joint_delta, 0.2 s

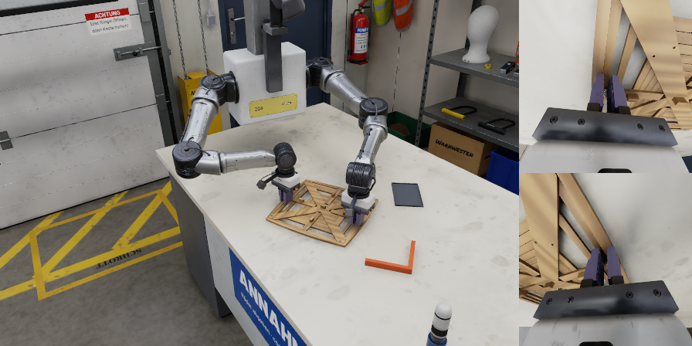R joints 69 33 -86 112 -109 89 -34, 443 -98 25, 0 1 -100, -92 -39 0, 10. L joints 81 9 -96 52 87 -79 -13, 660 65 25, 0 1 -100, -84 -55 0, 10. Torso joints 228. Base. Camera 1651 -568 896, -82 26 -51, 33 94 -6

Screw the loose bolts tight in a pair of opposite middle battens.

R510496486492505488370501 L496496505481499499684506 T502 B500500500
